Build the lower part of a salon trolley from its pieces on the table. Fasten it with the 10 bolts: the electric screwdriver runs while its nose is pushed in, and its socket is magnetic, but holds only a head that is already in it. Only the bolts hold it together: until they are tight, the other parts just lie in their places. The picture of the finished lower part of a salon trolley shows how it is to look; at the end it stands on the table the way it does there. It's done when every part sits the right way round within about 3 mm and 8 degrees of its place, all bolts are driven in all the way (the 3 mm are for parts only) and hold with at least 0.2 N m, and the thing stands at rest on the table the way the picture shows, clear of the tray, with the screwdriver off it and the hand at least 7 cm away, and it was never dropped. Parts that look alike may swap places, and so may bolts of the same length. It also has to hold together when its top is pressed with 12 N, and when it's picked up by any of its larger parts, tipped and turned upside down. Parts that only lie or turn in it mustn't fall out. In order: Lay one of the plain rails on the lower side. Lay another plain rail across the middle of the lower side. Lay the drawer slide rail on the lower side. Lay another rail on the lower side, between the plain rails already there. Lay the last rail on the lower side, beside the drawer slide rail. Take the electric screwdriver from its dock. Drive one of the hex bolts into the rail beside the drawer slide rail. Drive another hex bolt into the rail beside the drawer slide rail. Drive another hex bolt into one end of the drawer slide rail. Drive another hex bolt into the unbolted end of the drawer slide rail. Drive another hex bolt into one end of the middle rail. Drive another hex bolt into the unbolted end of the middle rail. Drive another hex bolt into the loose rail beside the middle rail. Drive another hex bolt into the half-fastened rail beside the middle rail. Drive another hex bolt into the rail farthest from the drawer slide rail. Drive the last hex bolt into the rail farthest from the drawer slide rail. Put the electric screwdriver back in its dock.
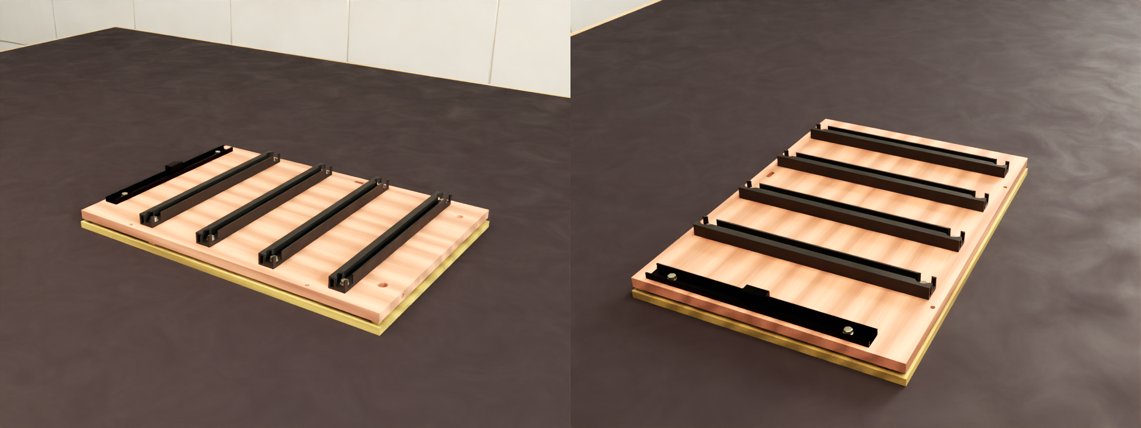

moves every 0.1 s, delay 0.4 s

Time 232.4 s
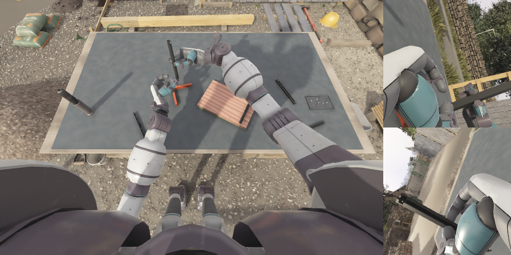C568 R479619380429494429431525567001t524542633i527572635m509556579e589618300 L476630372559487580575474440010t524464633i526421635m509445592e437648204 E500568

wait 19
Rt500504499
hold
hold
hold
hold
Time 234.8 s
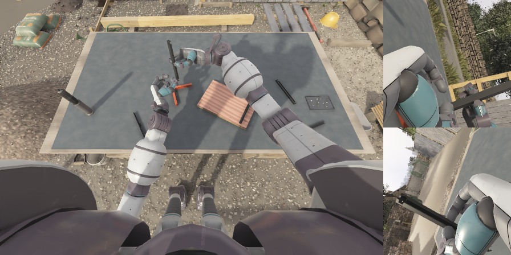C568 R479619380429494429431525567001t524542633i527572635m509556579e589618300 L476630372559487580575474440010t524464633i526421635m509445592e437648204 E500568

hold
Lt500499500i500501500
R501500500 L498500499500501500500
R502500501 L496500498500501501500t500497499i501503499m500500498
R503500504 L491498498501503504500t500495499i501504498m500501496
R504500505 L488495501502506507500t500499500i500499500m499500501e461495507
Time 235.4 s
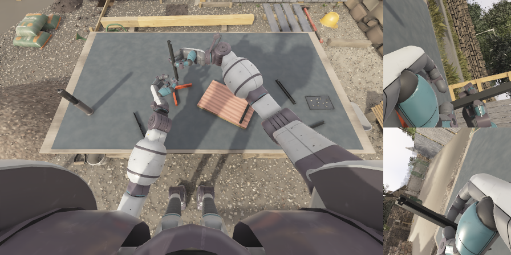C568 R479619380429494429431525567001t524542633i527572635m509556579e589618300 L476630372559487580575474440010t524464633i526421635m509445592e437648204 E500568

R506500506 L485492505502508510500t500501501i500498501e446492515
R507501506 L484490508502510513500
R510501506502499499500 L484488509503512515500m500500501
R512502504504499497500 L483488509503512515500
